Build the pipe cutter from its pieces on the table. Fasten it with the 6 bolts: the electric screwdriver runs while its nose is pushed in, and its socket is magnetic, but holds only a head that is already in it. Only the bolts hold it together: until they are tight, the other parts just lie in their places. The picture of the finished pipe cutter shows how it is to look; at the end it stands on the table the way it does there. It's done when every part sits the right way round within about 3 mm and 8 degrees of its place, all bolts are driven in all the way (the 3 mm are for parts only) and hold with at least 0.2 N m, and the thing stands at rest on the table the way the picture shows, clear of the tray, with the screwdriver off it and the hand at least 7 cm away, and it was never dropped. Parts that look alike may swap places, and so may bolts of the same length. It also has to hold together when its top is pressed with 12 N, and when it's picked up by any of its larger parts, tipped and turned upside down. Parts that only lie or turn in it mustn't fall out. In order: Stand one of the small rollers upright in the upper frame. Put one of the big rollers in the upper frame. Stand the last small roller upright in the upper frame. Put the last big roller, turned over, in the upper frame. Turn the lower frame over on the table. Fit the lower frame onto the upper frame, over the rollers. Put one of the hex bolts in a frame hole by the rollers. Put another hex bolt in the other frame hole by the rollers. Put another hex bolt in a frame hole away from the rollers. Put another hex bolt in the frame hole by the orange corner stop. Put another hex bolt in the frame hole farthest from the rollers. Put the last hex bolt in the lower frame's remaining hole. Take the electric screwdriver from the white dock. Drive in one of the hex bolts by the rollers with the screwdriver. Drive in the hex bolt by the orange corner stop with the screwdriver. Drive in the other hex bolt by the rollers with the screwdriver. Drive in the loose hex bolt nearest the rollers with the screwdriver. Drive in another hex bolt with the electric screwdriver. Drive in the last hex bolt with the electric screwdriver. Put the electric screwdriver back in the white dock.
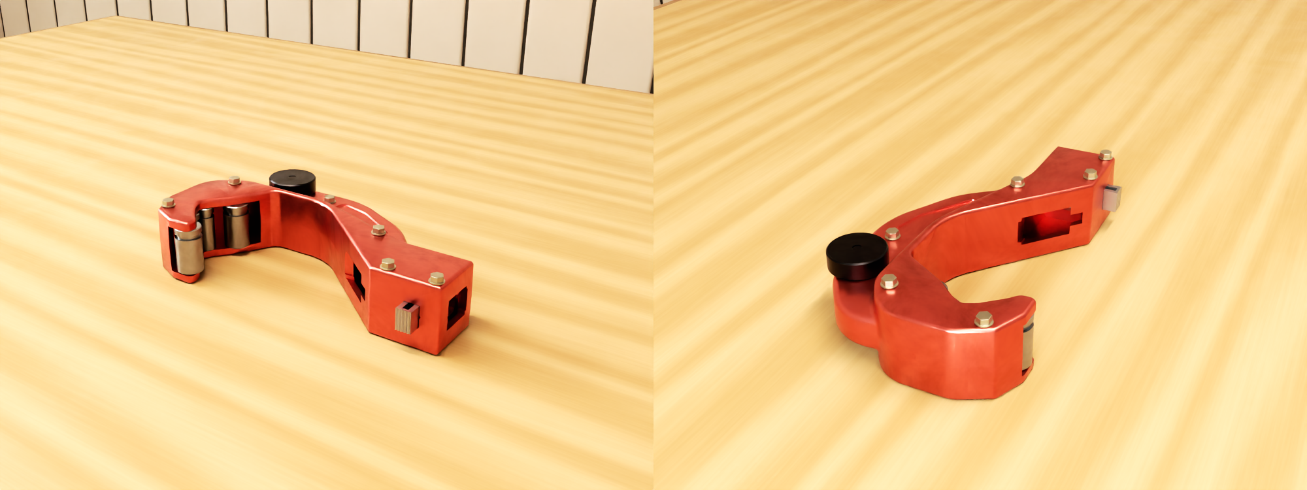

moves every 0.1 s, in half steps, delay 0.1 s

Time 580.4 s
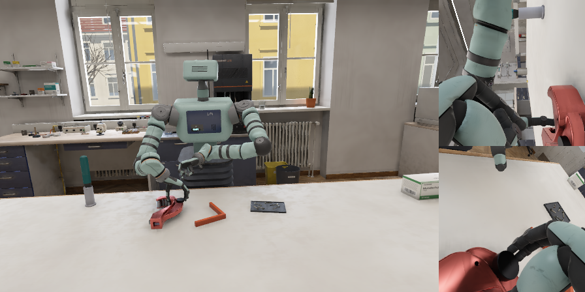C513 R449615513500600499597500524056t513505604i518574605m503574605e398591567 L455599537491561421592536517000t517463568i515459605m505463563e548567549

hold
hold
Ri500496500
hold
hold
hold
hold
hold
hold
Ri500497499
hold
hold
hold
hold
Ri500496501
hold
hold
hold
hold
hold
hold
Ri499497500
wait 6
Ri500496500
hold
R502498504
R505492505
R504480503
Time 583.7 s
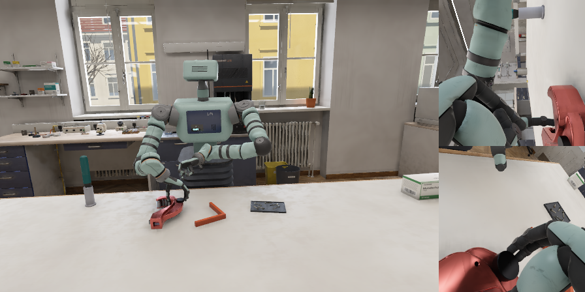C513 R450615513500600499597500524056t513505604i518573605m503574605e399591568 L455599537491561421592536517000t517463568i515459605m505463563e548567549

R504468503i500498500
R504460503i500502500
R502454502i500503500
R502450500502500500500i500503500e493478477
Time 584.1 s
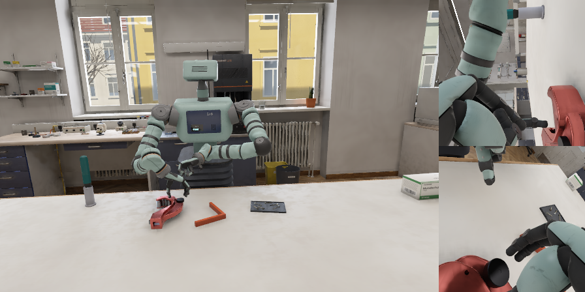C513 R450609513500600499597500524055t513505604i518570605m503574605e397589565 L455599536491561421592535517000t517463568i515459605m505463563e548567549

R502456500
R500466502
R498480504
R500490504
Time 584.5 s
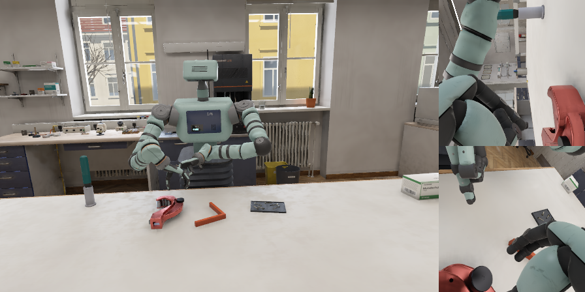C513 R451601513500600500597500524056t513505604i518573605m503574605e394585562 L455599536491561421592535517000t517463568i515459605m505463563e548567549

hold
hold
hold
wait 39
L502484502
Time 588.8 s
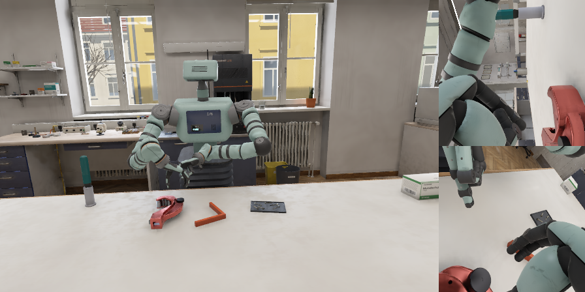C513 R450600513500600500597500524056t513505604i518573605m503574605e394584561 L455599537491561421592535517000t517463568i515459605m505463563e548567549

L502466500
L502450502e502474486
L502438504
L500434504
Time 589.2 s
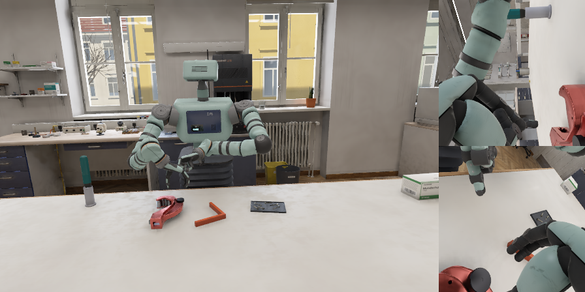C513 R451600513500600500597500524056t513505604i518573605m503574605e394584561 L455592537491561421592535517000t517463568i515459605m505463563e548565548

L500434504
L502434502500500500500e496468484
L502432500
L502430500
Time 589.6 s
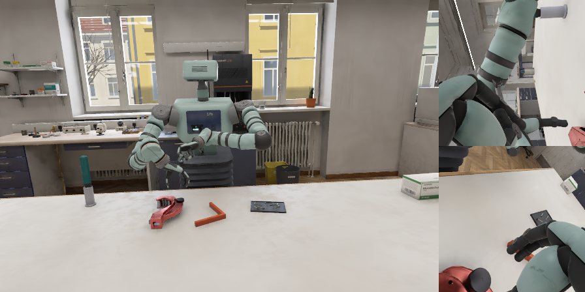C513 R451600513500600500597500524056t513505604i518573605m503574605e394584561 L455577537491561421592535517000t517463568i515459605m505463563e548559545

L502430500e497462488
L502432502
L502434504
L502436502
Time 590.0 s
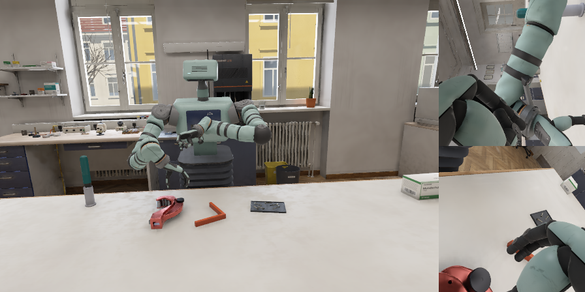C513 R450600513500600500597500524056t513505604i518573605m503574605e394584562 L455563536491561421592535517000t517463568i515459605m505463563e546552542

L500434500e492456487
L500434500
L498438504
L498450504
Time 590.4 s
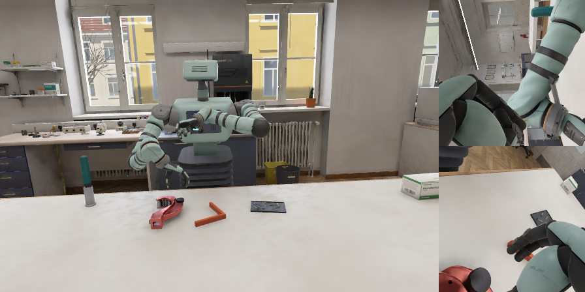C513 R450600513500600500597500524056t513505604i518573605m503574605e394584561 L455549536491561421592535517000t517463568i515459605m505463563e544543540

L500462504
L502478502
hold
hold
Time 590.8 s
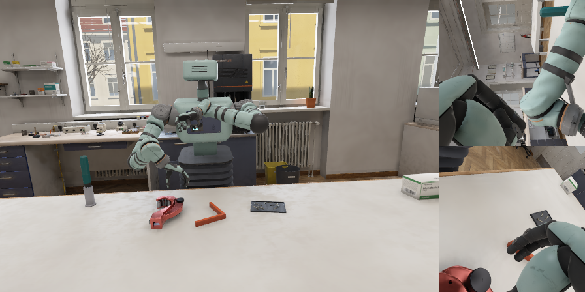C513 R450600513500600500597500524056t513505604i518573605m503574605e394584561 L455543536491561421592535517000t517463568i515459605m505463563e543538539

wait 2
L500496504
hold
L504500498502500500500
L516508482508496497500
L535522457517488494500e539528509
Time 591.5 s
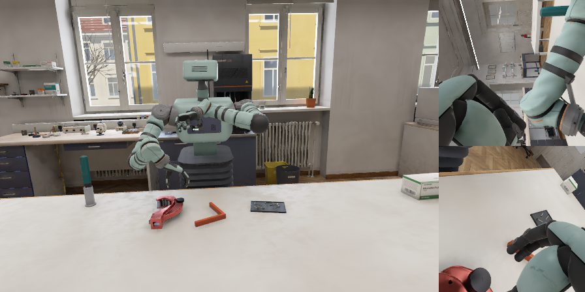C513 R450600513500600500597500524056t513505604i518573605m503574605e394584561 L455543536491562422592535518000t517463568i515459605m505463563e543538539

L561542434529482492500e559552519
L587562419543478493500e578566531
L616582411554474496500e594574547
L647600416560472499500e607576566
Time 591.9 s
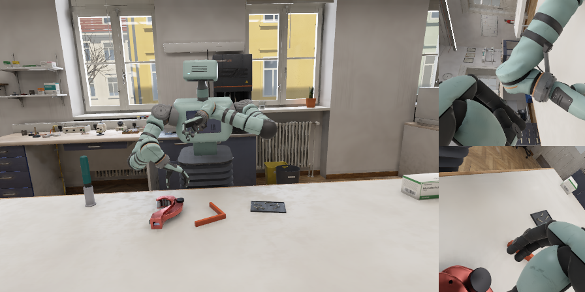C513 R450600513500600500597500524056t513505604i518573605m503574605e394584562 L468553523504578437590524535000t517463568i515459605m505463563e555548543

L673612431563472505500e613574587
L694616453562472513500e613564605
L707610479559470519500e607548620
L714598503549468522500e598528627
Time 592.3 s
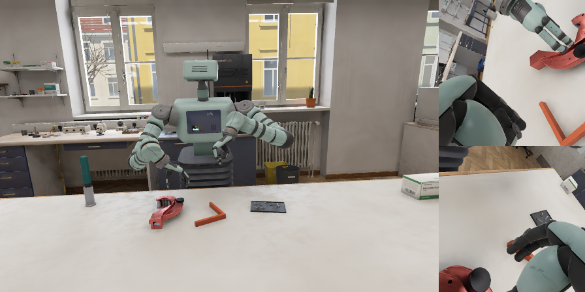C513 R451600513500600500597500524056t513505604i518573605m503574605e394584561 L505578508508598481580505560000t517463568i515459605m505463563e580563562

L712578521539466524500
L699554532527466523500
L678530537517468520500
L654514538510472515500
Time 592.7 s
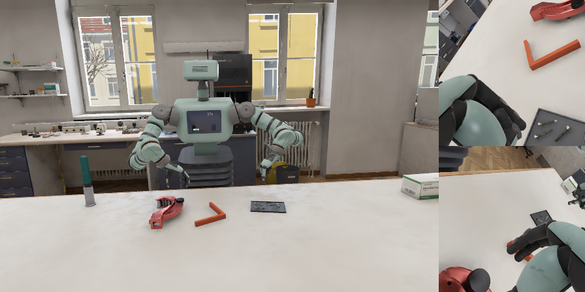C513 R451600513500600500597500524056t513505604i518573605m503574605e394584561 L550596513489599511563498578000t517463568i515459605m505463563e600565590

L625502533505476509500
L590494525501482506500e520474546
L554492518500490502500
L523494509500496500500
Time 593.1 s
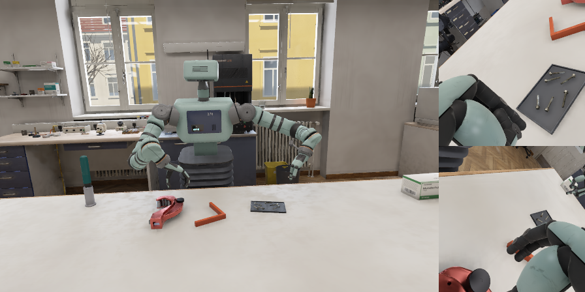C513 R451600513500600500597500524056t513505604i518573605m503574605e394584561 L578598520477597512548500588000t517463568i515459605m505463563e607559606

L504496503500498498500
hold
hold
hold
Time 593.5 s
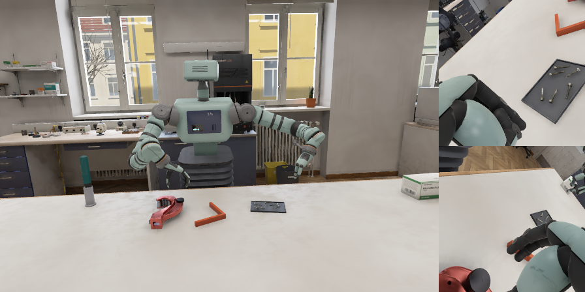C513 R451600513500600500597500524056t513505604i518573605m503574605e394584561 L581597521477597512546500589000t517463568i515459605m505463563e608558608

hold
hold
L496504502
L494514503
L494520503
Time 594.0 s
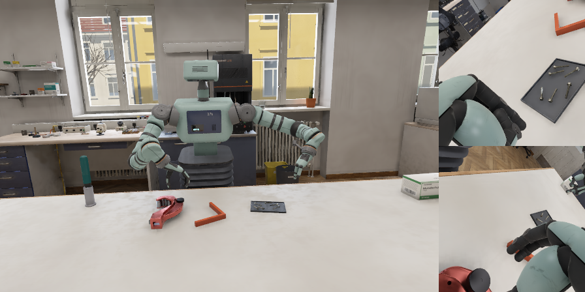C513 R451600513500600500597500524056t513505604i518573605m503574605e394584561 L581599521477597512546500589000t517463568i515459605m505463563e608558608

L494516503
L496508502
L498502502
L498498502502500500500
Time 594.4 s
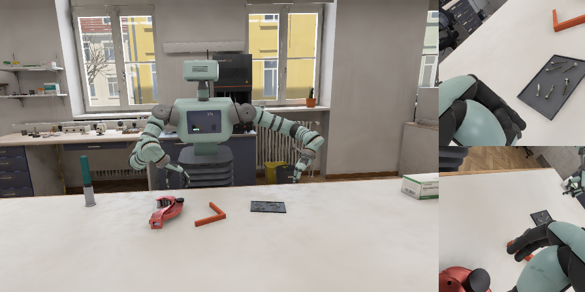C513 R451600513500600500597500524056t513505604i518573605m503574605e394584561 L581602521477597512546500589000t517463568i515459605m505463563e607560608

hold
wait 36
Lt500500508i499492502
Lt498509526i497475503
Lt497530536i498461501
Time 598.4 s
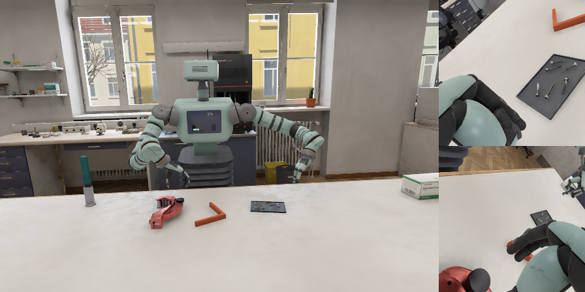C513 R451600513500600500597500524056t513505604i518573605m503574605e394584561 L581602521477597513546499589000t517463569i515458605m505463563e607560608

Lt496545527i499460497
Lt497537513
Lt498525501
hold
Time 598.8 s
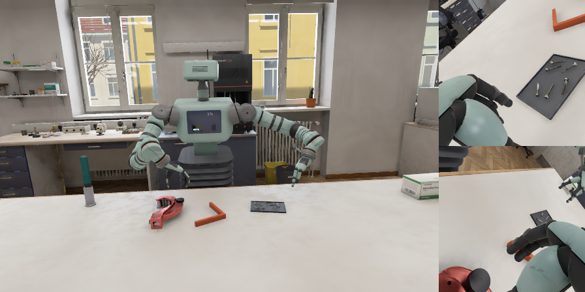C513 R451600513500600500597500524056t513505604i518573605m503574605e394584561 L581602521477597513546499589048t513500605i513416605m505463563e607560608

hold
hold
hold
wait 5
L494502499500496502500t500491500i500509499
